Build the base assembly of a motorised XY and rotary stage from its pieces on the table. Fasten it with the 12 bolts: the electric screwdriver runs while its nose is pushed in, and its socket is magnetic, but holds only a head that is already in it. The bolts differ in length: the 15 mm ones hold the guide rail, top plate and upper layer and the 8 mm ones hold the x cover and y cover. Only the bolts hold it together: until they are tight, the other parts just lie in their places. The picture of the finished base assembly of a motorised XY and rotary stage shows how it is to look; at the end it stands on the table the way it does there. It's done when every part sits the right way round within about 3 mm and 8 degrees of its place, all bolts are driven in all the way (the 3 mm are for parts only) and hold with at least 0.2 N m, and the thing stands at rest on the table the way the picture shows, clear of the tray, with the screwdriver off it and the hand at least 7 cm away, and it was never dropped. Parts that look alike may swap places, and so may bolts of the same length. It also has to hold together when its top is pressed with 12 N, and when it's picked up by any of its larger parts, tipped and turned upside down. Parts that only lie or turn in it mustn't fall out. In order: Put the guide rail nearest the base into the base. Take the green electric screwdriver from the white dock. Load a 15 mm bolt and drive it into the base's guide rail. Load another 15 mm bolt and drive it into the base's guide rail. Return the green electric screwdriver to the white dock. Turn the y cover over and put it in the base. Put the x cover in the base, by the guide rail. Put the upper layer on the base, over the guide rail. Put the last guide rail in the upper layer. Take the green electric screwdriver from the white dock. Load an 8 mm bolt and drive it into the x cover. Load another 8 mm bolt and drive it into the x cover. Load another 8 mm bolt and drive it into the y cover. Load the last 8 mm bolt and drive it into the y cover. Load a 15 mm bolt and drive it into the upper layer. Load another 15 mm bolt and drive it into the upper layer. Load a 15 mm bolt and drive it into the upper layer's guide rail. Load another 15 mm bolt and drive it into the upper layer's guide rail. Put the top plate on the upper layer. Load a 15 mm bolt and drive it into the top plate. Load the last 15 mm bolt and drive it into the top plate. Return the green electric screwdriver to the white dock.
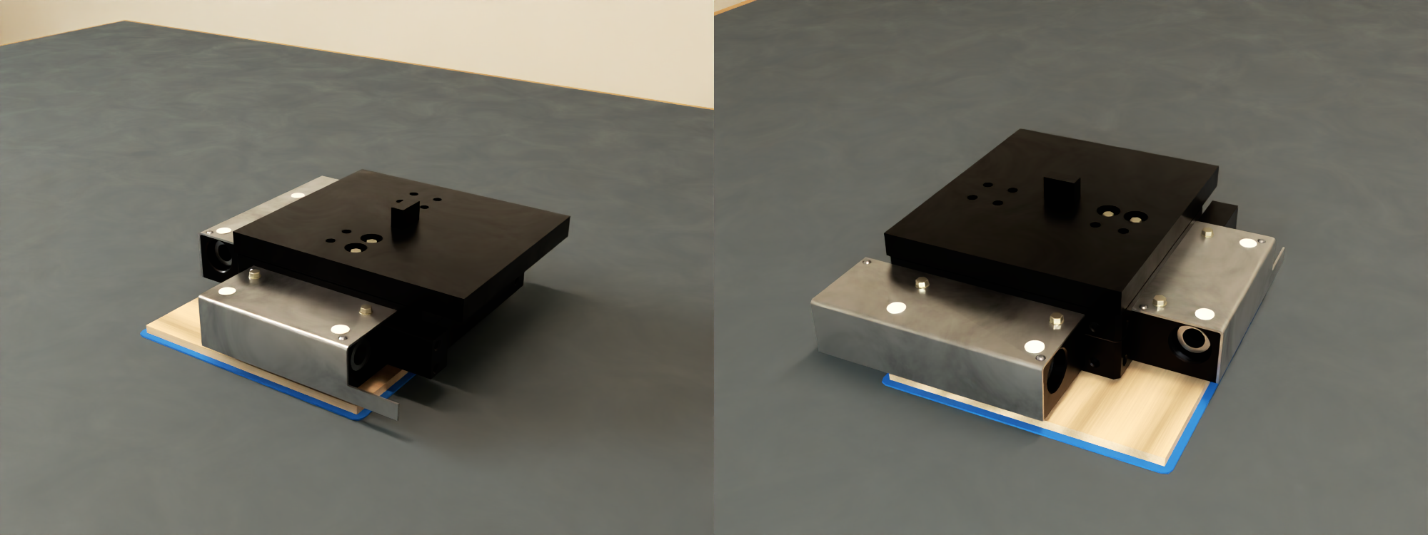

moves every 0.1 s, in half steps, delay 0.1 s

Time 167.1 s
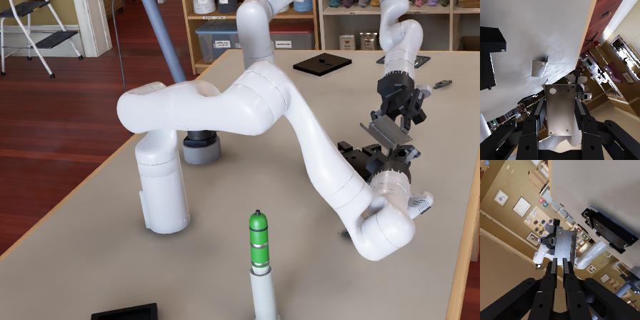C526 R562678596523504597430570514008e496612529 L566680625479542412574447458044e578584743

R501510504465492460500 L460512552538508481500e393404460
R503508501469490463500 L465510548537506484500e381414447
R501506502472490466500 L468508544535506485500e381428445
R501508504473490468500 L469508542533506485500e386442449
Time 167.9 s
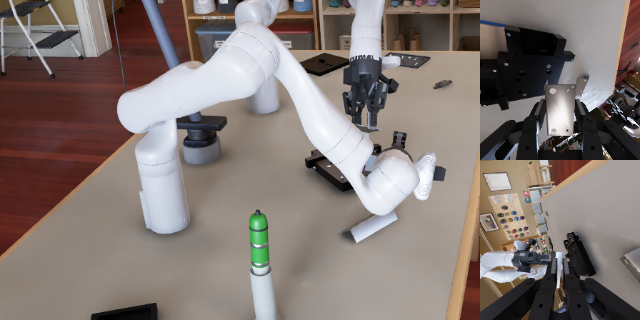C526 R563682597520533592478593471008e494598534 L552683645487582444558460429044e535555727

R501508502473482468500 L466508545536508488500e397488456
R503506501472480466500 L468510546538508488500e397496449
R501508504470476466500 L465514548540510487500
R501508504467472463500 L463520550543512488500
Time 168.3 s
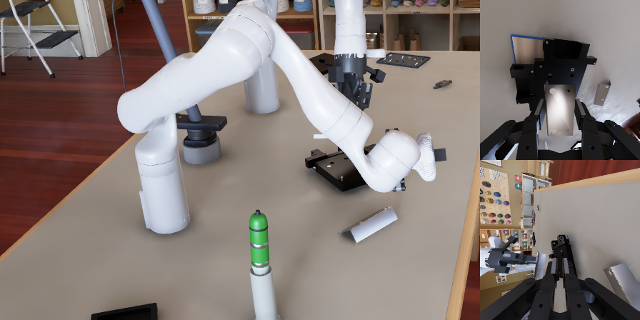C526 R563683598518546587505588452008e492591537 L545685654492593465551474418044e515551719

R500510504466468462500 L465526550543512488500
R501510502466466462500 L474534544537510490500
R501510504465464464500 L479536529527506492500
R502510506466462466500 L487540518518504495500
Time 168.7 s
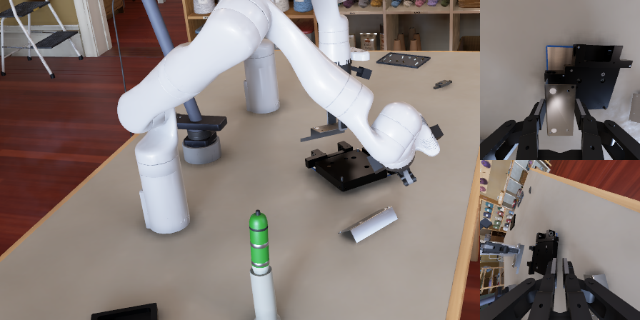C526 R563686598514563576544565438008e492583544 L538690665498600494542495410044e501555709

R501508504466460468500 L492538507
R501510504467458470500 L499536503
R503508503470456471500 L500532500502500499500
R503510501469454473500 L500526500
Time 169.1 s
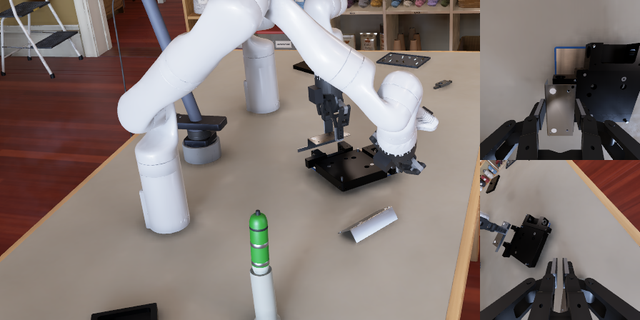C526 R564688599510577563574537444008e493578551 L536698666500600499541500409044e501559703

R503510501469452475500 L499518498
R502508506471450479500 L500510500
R501510502471450481500 L500504500
R503508503471450481500
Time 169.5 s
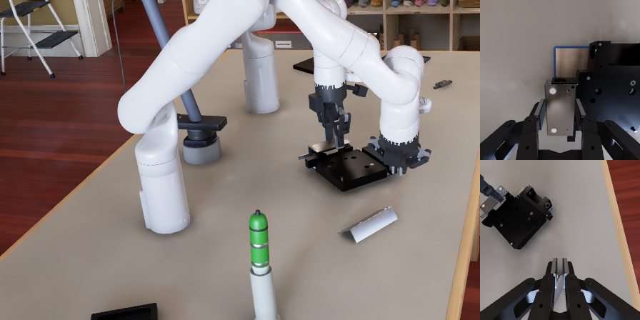C526 R564690600505586551592515464008e496575556 L537701666500600500541500409044e501560701

R503508503472448483500
R503506503473446487500
R503508503475446490500
R501508504476444492500
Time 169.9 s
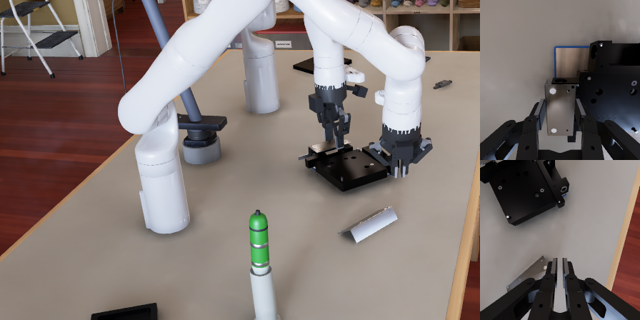C526 R565691600500595532600499505008e500572566 L536701666500600500541500409044e501560701

R501508504474444495500
R501508502475444497500
R501508502476444498500
R501510502477442502500
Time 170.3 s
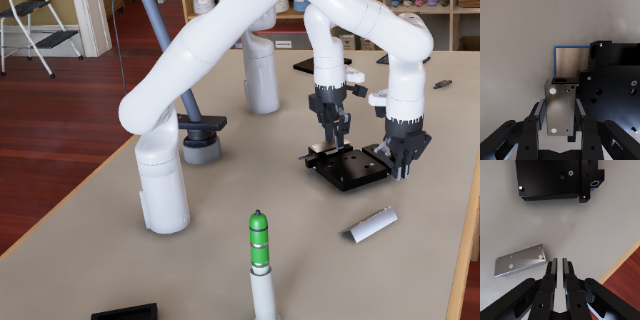C526 R565693601495598516592498540008e504572572 L536701666500600500541500409044e501560701

R500510504478442504500
R500510504479442508500
R501508504480442510500
R501508504482442513500
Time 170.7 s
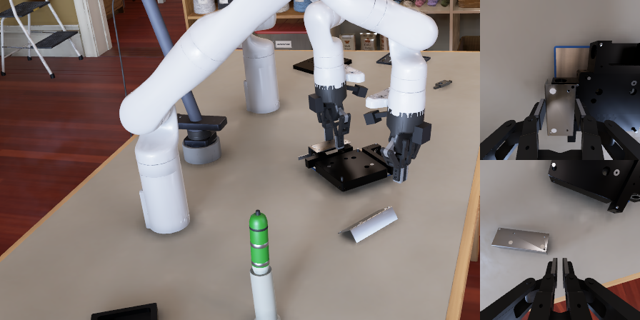C526 R565695601489599496563510577008e512575581 L536701666500600500541500409044e501560701

R501510504482444515500
R501510504483444517500
R501508504484444519500
R501508504483444522500
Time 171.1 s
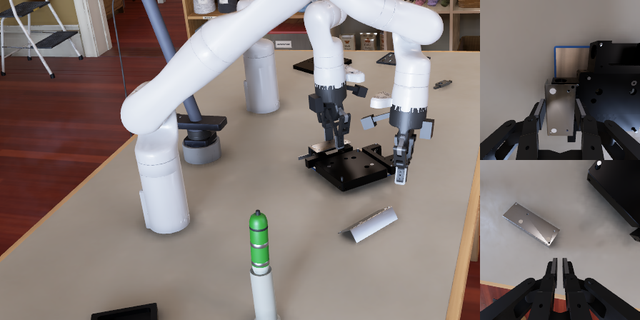C526 R566696601483596478525525593008e519581589 L536701666500600500541500409044e501560701

R501508504483446523500
R501508504485446527500
R503508501485448529500
R501510504486450531500
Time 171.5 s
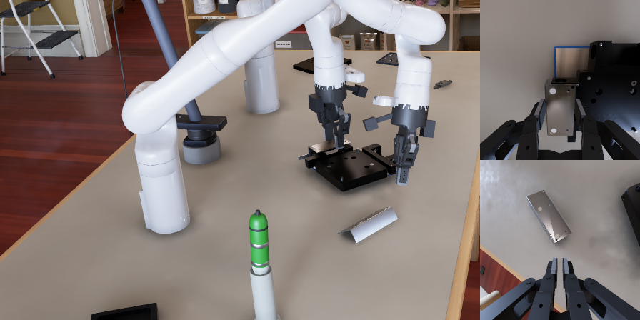C526 R566698602479590461482536592008e525589598 L536701666500600500541500409044e501560701

R501510502488454530500
R499512498490460530500
R499516496492470524500
R496518495495482515500
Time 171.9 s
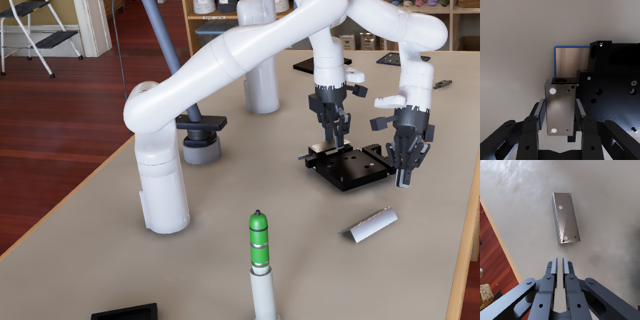C526 R566699602475582449451535580008e530595604 L536701666500600500541500409044e501560701

R496514491496492506500
R495510493
hold
hold
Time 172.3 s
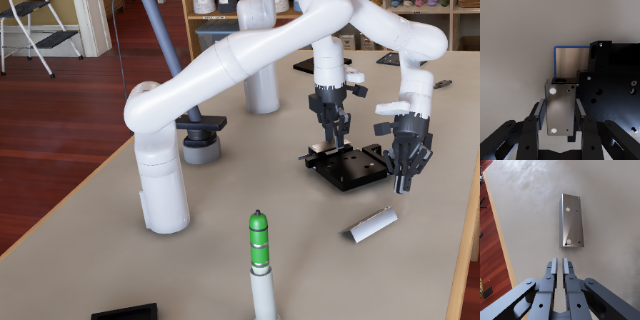C526 R566702601474579444442533574008e532599606 L536701666500600500541500409044e501560701

hold
hold
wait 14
L501498497500500500506
L504494494
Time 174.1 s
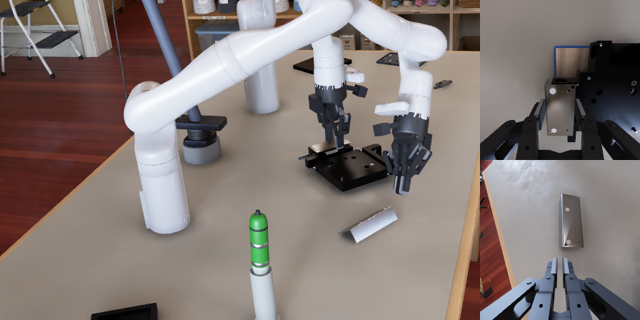C526 R566702601474579444442533574008e532599606 L536701666500600500541500409044e501560701

L505490492
L503492492
L502498493
hold
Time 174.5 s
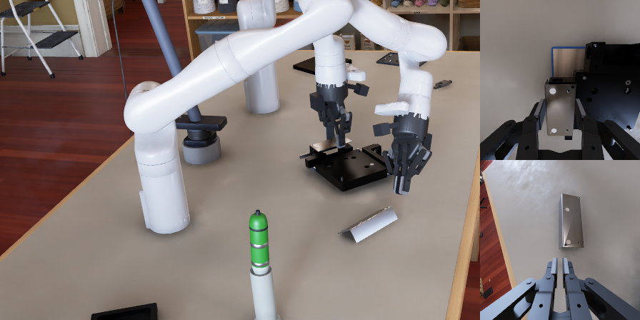C526 R566702601474579444442533574008e532599606 L537700664500600500541500409045e501560701

hold
hold
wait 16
L499502503
hold
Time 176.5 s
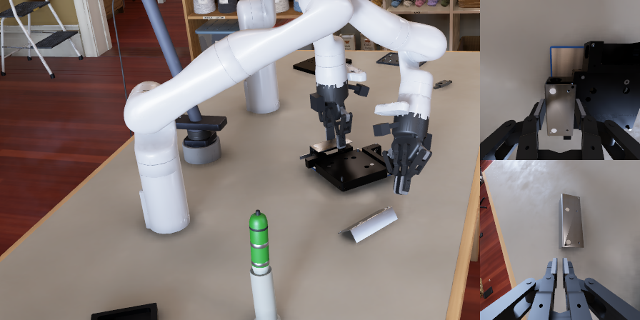C526 R566702601474579444442533574008e532599606 L537700664500600500541500409045e501560701

hold
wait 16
L501502497
L502506493
L502506493
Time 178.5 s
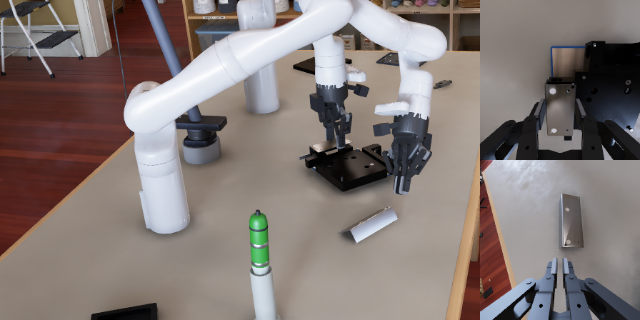C526 R566702601474579444442533574008e532598606 L537701664500600500541500409045e501561700

L500504496
L503502497498500501500
L503504497
L503504497
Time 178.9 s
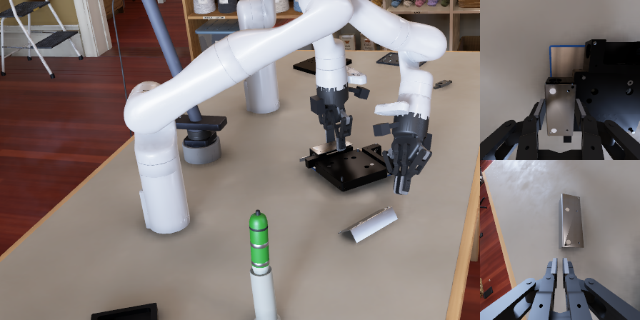C526 R566702601474579444442533574008e532598606 L537702664500600500541501409045e502562699

L500502496
L500504496
hold
L503504497
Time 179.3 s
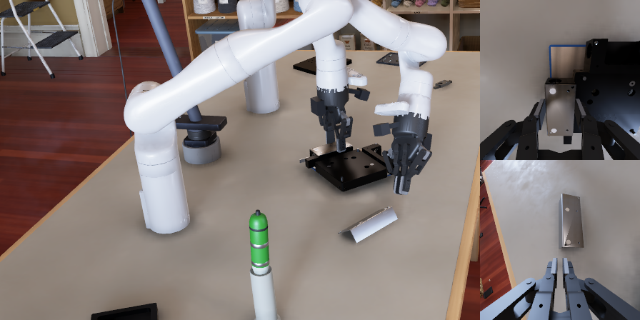C526 R566702601474579444442533574008e532598606 L537703664499600500541501409045e502562699

L503504497
L503506497
hold
L500506496
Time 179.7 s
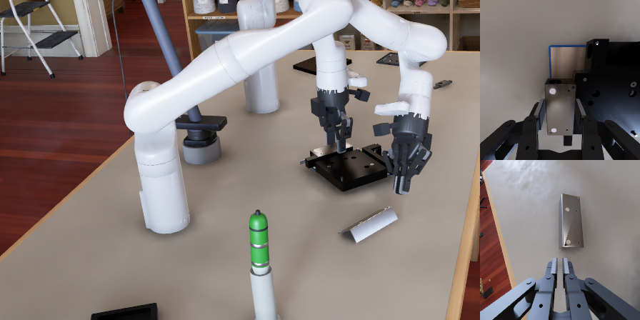C526 R566702601474579444442533574008e532598606 L537703664499600500541501409045e502562699

L500506496
hold
L500506496
hold
hold
L500506496
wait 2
Le517498504
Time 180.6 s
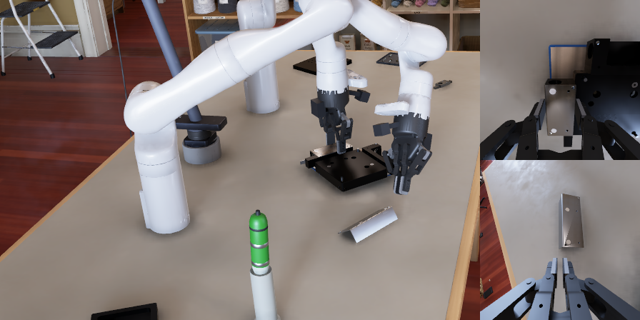C526 R566702601474579444442533574008e532598606 L537703664499600501541501409045e502562698

hold
hold
hold
hold
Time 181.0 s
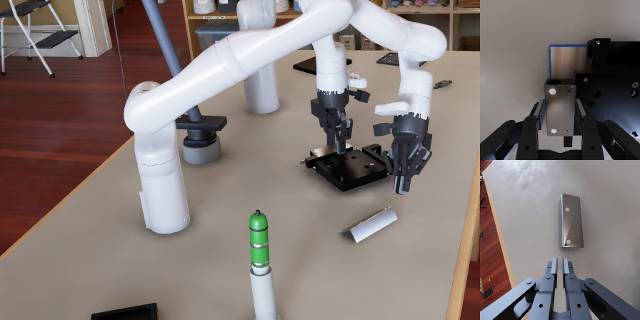C526 R566702601474579444442533574008e532598606 L537704664499600501541501409045e504562699

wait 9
L502504495497500499514
L502504495497500499509
hold
hold
hold
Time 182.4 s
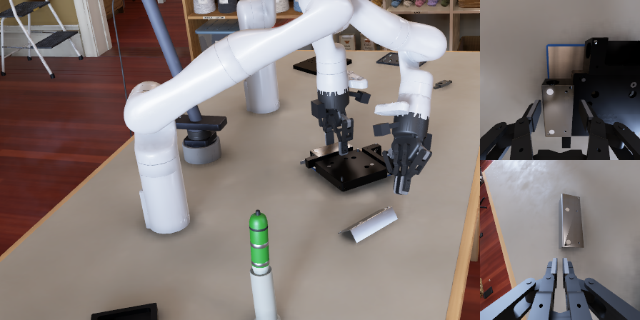C526 R566702601474579444442533574008e532599606 L537704663500600500541500409054e505562699

hold
hold
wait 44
R502498499 L500498500
R502496495500502496500 L500492500
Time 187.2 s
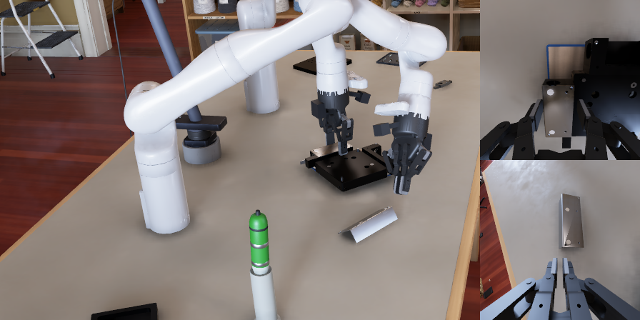C526 R566702601474579444442533574008e532599606 L537704663500600500541500409054e505562699

R501494487500508489500 L500482500
R501492474501518480500 L500470500500502500500
R502492461501528470500 L501458504500504500500
R502492450503536463500 L509448514500510500500
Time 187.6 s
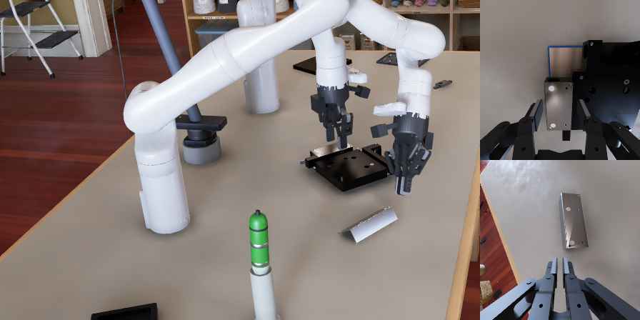C526 R566701596479582447456541580008e528593601 L538698664500600499540499408054e503559703

R504494449505542457500 L520444531500522500500
R503496447507544457500 L533446547502532499500
R505496447508544459500 L539454564503544501500e546464575
R507494444508546460500 L545462573501550502500e566466588
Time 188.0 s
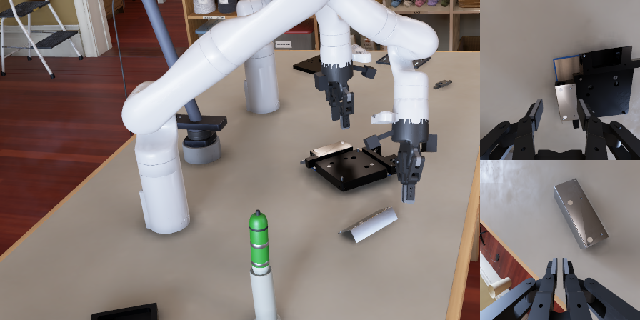C526 R567700586488588454490545589008e522584594 L542688671500600500523500403054e505554711

R508494441511546462500 L550470581500552500500e565470593
R507492444512544463500 L548476582500552500500e555476588
R505492447512544465500 L548480582500550500500e549482584
R502492450515542466500 L550480580500548500500e541486581
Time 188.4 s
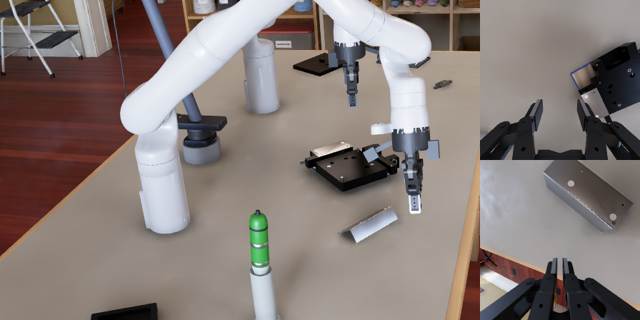C526 R568699573500593463536534587008e511574582 L554682689500600500481500402054e519547734

R500492451516542468500 L549480578500546500500e535490576
R497494454515540471500 L548478576500544500500e528492575
R493494460515540473500 L546480575501544502500e524496570
R483496461516538475500 L545480573501542502500e521498567
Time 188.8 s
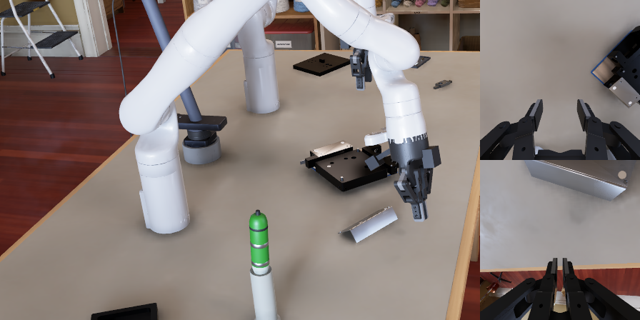C526 R568698564511595471566515574008e502569575 L563677705500600500450500414054e525545750

R477496468519538476500 L545484573500542500500e521500567
R471498475520540475500 L546488575500544500500e524504570
R464498477522544474500 L545494573500542500500e527506567
R455502489524544474500 L535502559500534500500
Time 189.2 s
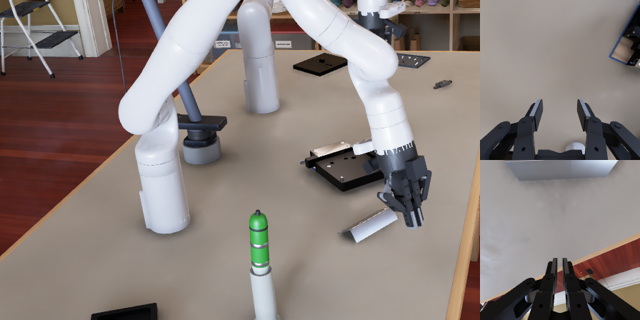C526 R562698558521596480585492552008e492563571 L573675720500600500425500434054e530545764

R451500500526546473500 L525506544500526500500
R446502510529548476500 L514506525501516502500
R446502514532548477500 L506502511
R445504519532548477500
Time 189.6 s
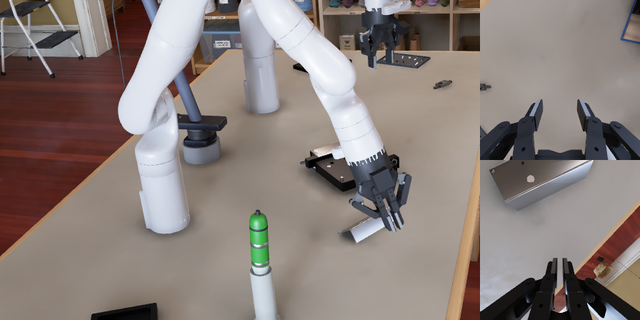C526 R553698559531594488594472521008e484558570 L576676726499600499417499444054e531546768

R446506521533546479500
R445506523535546480500
R446506521538546481500
R446504521539544483500
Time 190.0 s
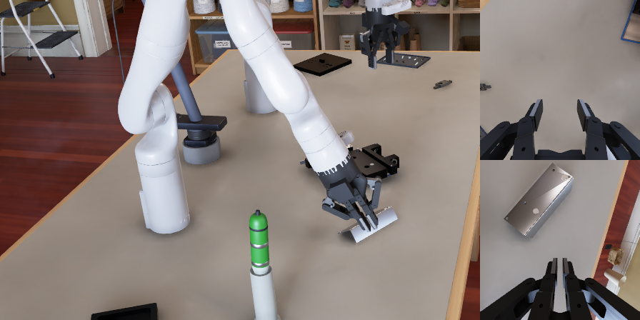C526 R541699563543590498589458481008e474555567 L576676726499600500417499444054e532546768

R448504520540542482500
R449504524541542484500
R455506522540540487500
R465508520536532488500
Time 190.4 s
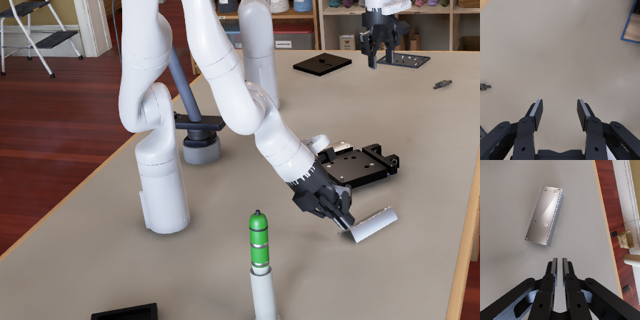C526 R530699568555583508569461439008e457560550 L576676726499600500417499444054e532546768

R477512513529524491500
R491514510518514495500
R500514506e496528467
R501510502504500499500e498518479
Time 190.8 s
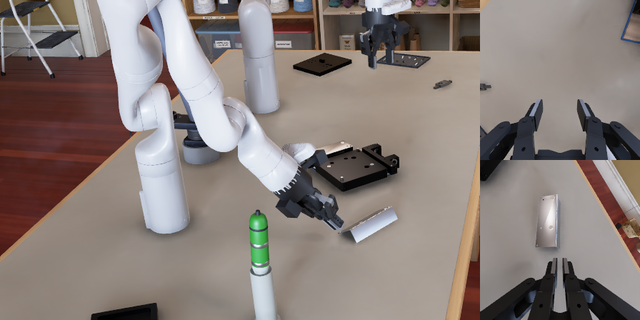C526 R527701570559580512559467426008e452566541 L576676726499600500417499444054e532546768

R502506499502500499500
hold
hold
hold
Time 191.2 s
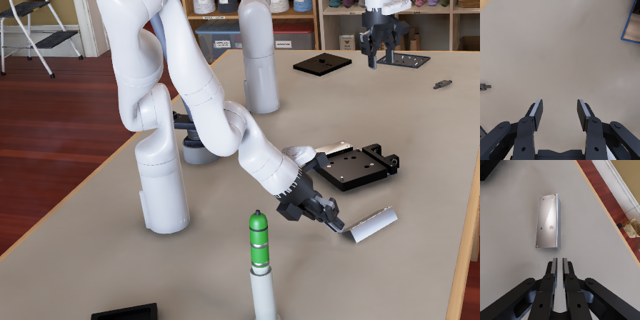C526 R527703570559579513559468426008e453568539 L576676726499600500417499444054e532546768

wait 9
R503506501
R506514500
R511526500
R513530499
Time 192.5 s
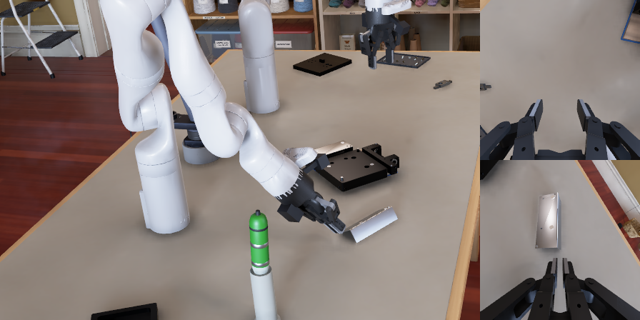C526 R528704570559579513559468426008e456570537 L576675726499600500417499444054e532546768

R511528502
R511518500e524518489
R509512501
R507508502
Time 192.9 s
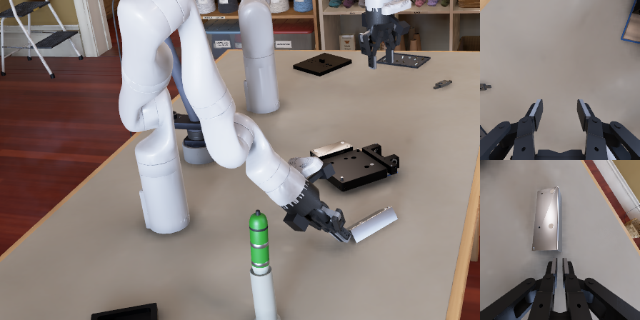C526 R530709570559579513559468426008e462575534 L576675726499600500417499444054e532546768

R504504500
hold
hold
hold
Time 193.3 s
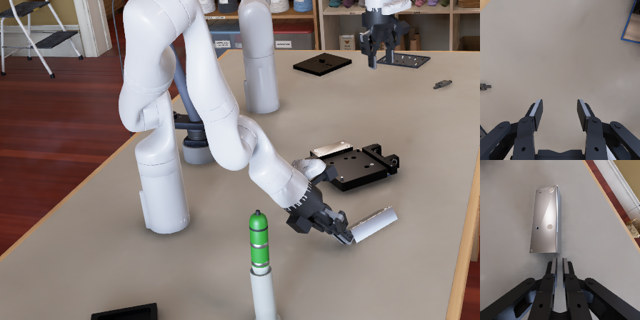C526 R531710570559579513559468426008e463575534 L576675726499600500417499444054e532546768

hold
R498502501
R500506500
R500508500
R500508500
hold
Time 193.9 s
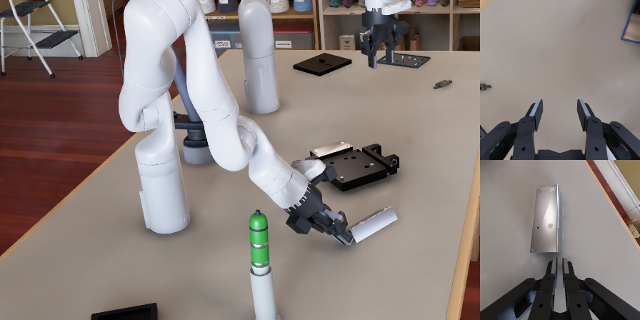C526 R531711570559579513559468426008e463575534 L576676726499600500417499444054e532546768

hold
hold
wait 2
R502508499e517502504
R504506500
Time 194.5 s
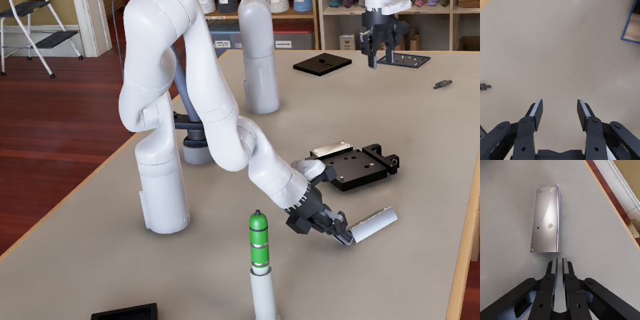C526 R531711570560579513559468426007e463576534 L576675726499600500417499444054e532546768

R508502503
R510502505
R514502508
hold
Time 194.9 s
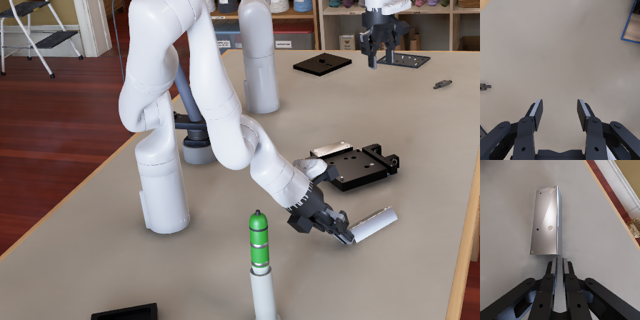C526 R532711571559580513559468426008e466574536 L576675726499600500417499444054e532546768

hold
hold
hold
hold
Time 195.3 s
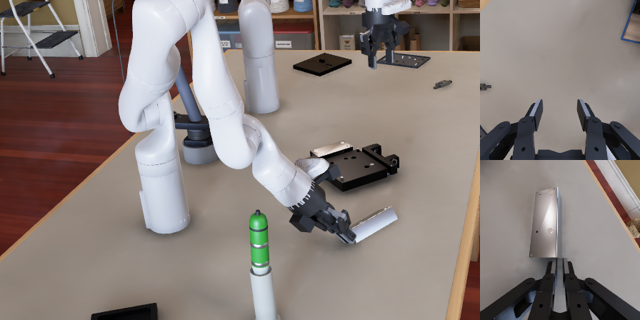C526 R533711571559580513559468426008e466574536 L576676726499600500417499444054e532546768

hold
hold
R503504501500500500492
hold
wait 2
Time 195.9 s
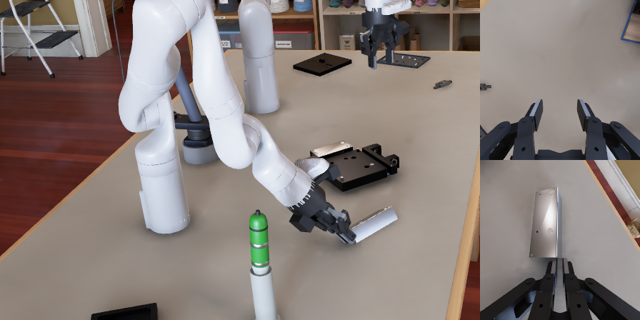C526 R533711572559580513559468426003e466574537 L576676726499600500417499444054e532546768

hold
hold
hold
hold
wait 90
